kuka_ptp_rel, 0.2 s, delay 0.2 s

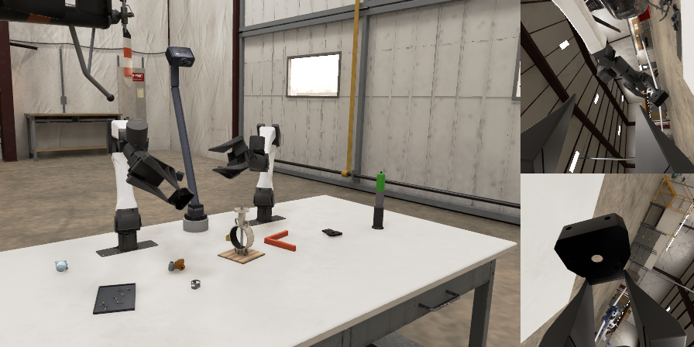R joints -13 -22 117 21 78 53, 435 -316 263, 91 0 -42, 36 52 77, 40. L joints 49 -27 148 -48 58 67, 187 -34 303, 14 -96 24, 55 -13 -82, 75. Camera 1438 -815 511, -77 61 -17, 62 79 2

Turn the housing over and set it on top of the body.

R: PTP_REL {A1 4.32, A2 -4.79, A3 4.33, A4 -4.08, A5 -2.15, A6 1.72}
R: GRIP(30.4)
